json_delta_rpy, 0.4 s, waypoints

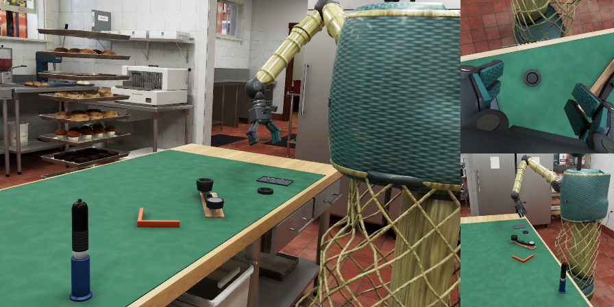R 403 -416 206, -27 31 -91, 76 65 0, 105. Base. Camera 323 1434 523, 12 -97 -20, -99 -13 5

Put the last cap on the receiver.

{"arm": {"position": {"x": -1.6, "y": 2.9, "z": -14.6}, "rotation": {"roll": -1.7, "pitch": -1.8, "yaw": 1.0}, "grip": 0.83}}
